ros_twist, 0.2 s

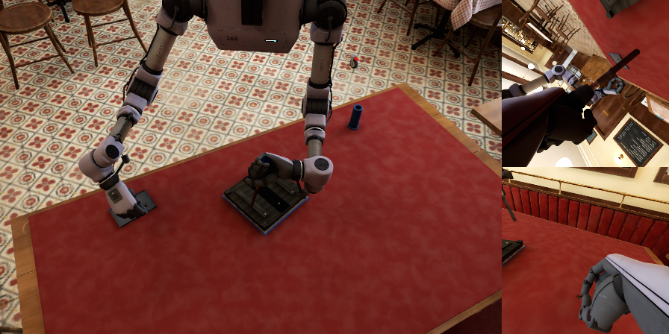R 478 -326 108, -17 37 -92, 87 49 4, 0, tips 15 40 108, 21 50 109, 5 43 70, -11 41 62, -27 38 56. L 464 21 296, 68 -70 21, 68 71 15, 0, tips 35 -64 103, 21 -38 67, 5 -38 67, -11 -33 63, -26 -31 60. Base. Camera 1161 96 1205, -63 -6 -77, -9 100 0

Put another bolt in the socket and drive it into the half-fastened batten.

right_twist: {linear: {x: 0.041, y: 0.215, z: 0.055}, angular: {x: 0.64, y: 0.35, z: -0.23}}
right_gripper: {position: 0.000}
right_thumb: {thumb_x: 0.000, thumb_y: 0.000, thumb_z: 0.000}
right_index: {index_x: 0.000, index_y: 0.000, index_z: 0.000}
right_middle: {middle_x: 0.000, middle_y: 0.000, middle_z: 0.000}
right_ring: {ring_x: 0.000, ring_y: 0.000, ring_z: 0.000}
right_little: {little_x: 0.000, little_y: 0.000, little_z: 0.000}
left_twist: {linear: {x: 0.003, y: -0.016, z: 0.100}, angular: {x: -0.27, y: -0.26, z: -0.11}}
left_gripper: {position: 0.000}
left_thumb: {thumb_x: 0.000, thumb_y: 0.000, thumb_z: 0.000}
left_index: {index_x: 0.000, index_y: 0.000, index_z: -0.005}
left_middle: {middle_x: 0.000, middle_y: 0.000, middle_z: 0.000}
left_ring: {ring_x: 0.000, ring_y: 0.000, ring_z: 0.000}
left_little: {little_x: 0.000, little_y: 0.000, little_z: 0.000}
cmd_vel: {linear: {x: 0.000, y: 0.000}, angular: {z: 0.00}}
